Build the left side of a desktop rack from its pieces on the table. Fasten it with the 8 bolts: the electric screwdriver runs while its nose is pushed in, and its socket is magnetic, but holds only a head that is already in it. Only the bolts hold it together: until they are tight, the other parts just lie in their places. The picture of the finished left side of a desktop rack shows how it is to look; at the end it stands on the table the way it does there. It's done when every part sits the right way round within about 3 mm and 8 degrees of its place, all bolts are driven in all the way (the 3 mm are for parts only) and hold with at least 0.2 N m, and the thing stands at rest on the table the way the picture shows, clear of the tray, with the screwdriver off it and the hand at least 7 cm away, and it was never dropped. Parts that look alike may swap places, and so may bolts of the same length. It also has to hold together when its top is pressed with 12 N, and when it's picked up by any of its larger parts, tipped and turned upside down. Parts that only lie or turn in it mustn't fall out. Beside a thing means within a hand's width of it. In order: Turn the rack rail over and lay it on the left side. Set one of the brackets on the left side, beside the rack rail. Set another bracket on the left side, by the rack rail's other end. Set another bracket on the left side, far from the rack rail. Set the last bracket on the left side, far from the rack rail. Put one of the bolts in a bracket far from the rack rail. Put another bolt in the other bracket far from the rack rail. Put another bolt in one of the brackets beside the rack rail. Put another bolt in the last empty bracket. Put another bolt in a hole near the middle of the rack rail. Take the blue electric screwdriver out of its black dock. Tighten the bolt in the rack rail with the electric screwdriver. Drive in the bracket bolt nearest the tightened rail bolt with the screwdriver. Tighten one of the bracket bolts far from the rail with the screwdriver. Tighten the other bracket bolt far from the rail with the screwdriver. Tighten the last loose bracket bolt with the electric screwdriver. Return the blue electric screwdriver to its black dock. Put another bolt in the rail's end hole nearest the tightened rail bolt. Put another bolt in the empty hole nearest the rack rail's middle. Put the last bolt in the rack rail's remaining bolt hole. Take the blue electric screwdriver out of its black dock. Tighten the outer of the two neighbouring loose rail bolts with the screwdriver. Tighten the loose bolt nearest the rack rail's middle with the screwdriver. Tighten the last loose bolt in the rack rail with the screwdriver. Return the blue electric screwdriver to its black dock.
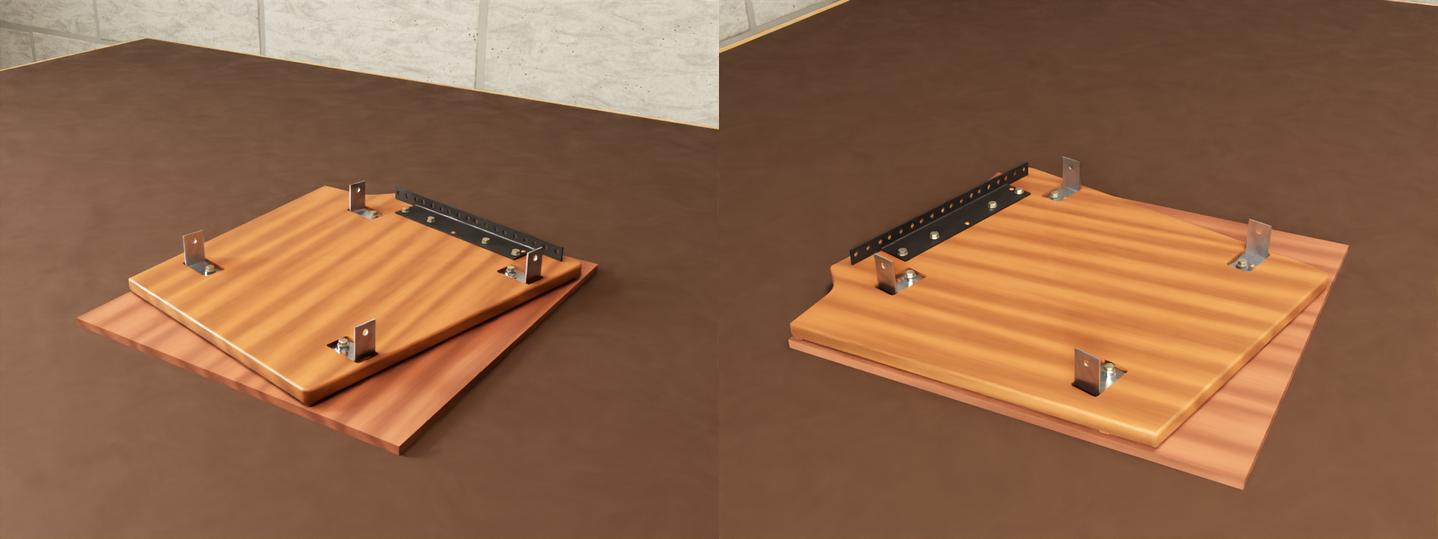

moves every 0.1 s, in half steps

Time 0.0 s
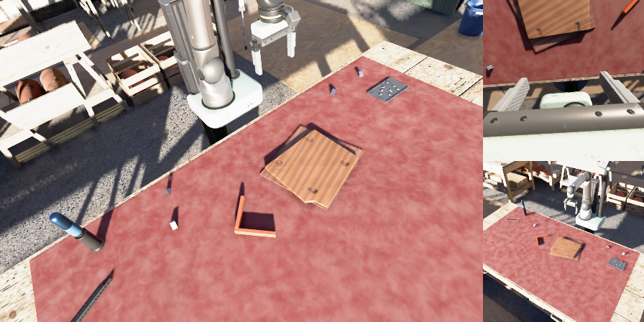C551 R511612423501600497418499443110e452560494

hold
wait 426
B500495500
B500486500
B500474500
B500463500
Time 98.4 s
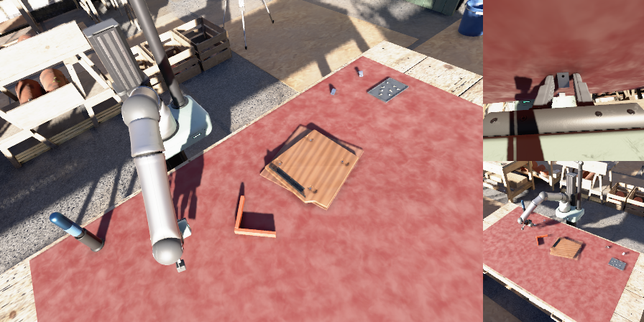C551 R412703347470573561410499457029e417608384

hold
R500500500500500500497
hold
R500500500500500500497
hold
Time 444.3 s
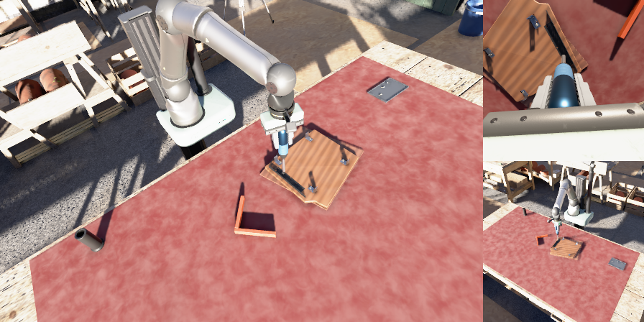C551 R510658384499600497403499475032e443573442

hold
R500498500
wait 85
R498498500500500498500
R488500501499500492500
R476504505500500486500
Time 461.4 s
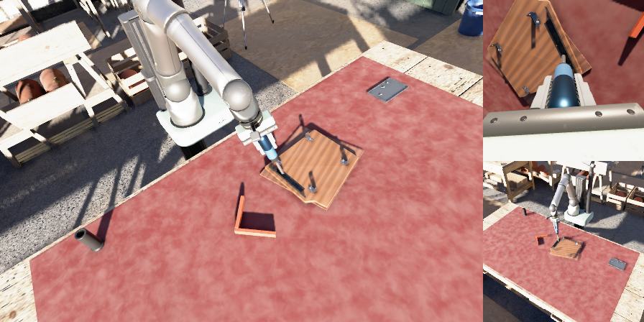C551 R499664386528596496407526475032e428566449

R498500500
hold
R498500500
R498500500
R494500499
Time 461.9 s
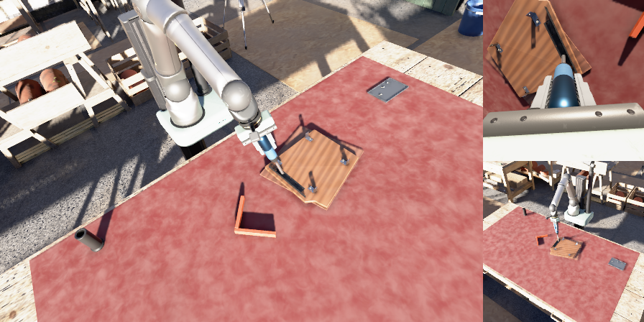C551 R499664386528596496407527475032e428566449

R490504499501500494500
R484506498500500488500
R482508498500500488500
R484508498500500488500
R482508500500500488500
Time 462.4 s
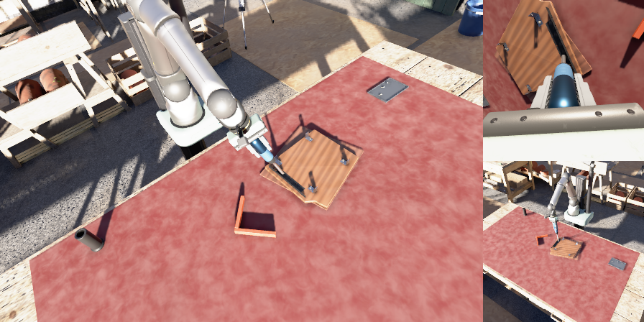C551 R495666386541591497411539475032e424565449

R484508500499500490500
R484508500499500490500
R486506498499502490500
R488504500499502494500
R492502501500500496500
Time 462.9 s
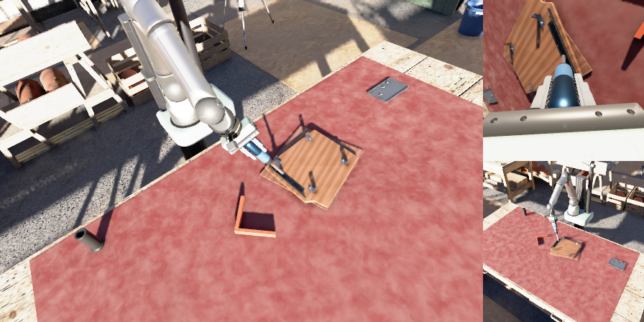C551 R492667386550587496416548475032e420564449

R494502501
R496502500500500500500
hold
R502498500500500504500
R512490499500500512500
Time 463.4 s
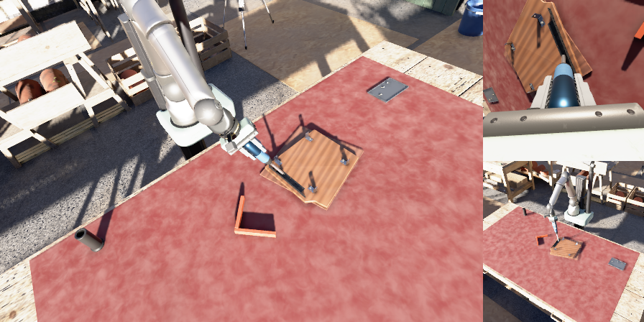C551 R492667386550587497416547475032e420564449

R518486500499500520500
R520484501499500522500
R520486499501500520500
R520488499501500520500
R522490499501500520500
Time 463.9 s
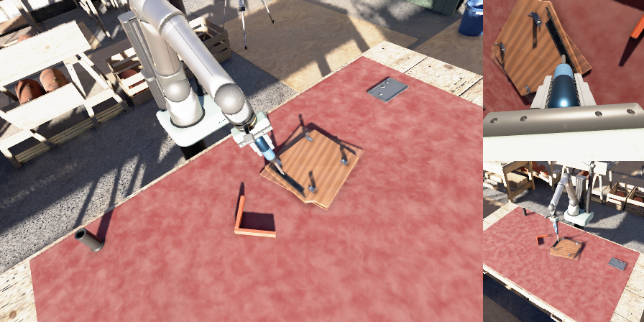C551 R498664386531595497408530475032e426565449

R522492501499500520500
R524494501499500520500
R524494501501500520500
R526496501501500520500
R524496501501500520500
